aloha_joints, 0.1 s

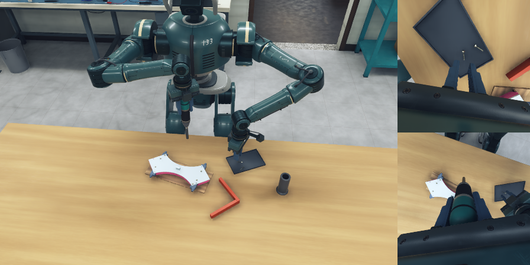R joints 97 18 -81 113 -79 98 -112, 334 -9 264, -1 -1 -100, -48 88 0, 36. L joints 89 52 -116 119 -105 66 137, 369 210 47, 0 0 -100, 92 -39 0, 19. Torso joints 376. Base. Camera 1281 192 1123, -69 -11 -72, -12 99 -4
[1.555, 0.901, -2.032, 2.069, -1.828, 1.157, 2.391, 0.17, 1.689, 0.308, -1.416, 1.969, -1.386, 1.709, -1.958, 0.33, 0.376, 0.000, 0.000, 0.000]

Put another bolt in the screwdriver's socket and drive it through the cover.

[1.538, 0.903, -1.998, 2.071, -1.822, 1.183, 2.638, 0.16, 1.691, 0.308, -1.414, 1.968, -1.383, 1.710, -1.958, 0.24, 0.377, 0.000, 0.000, 0.000]
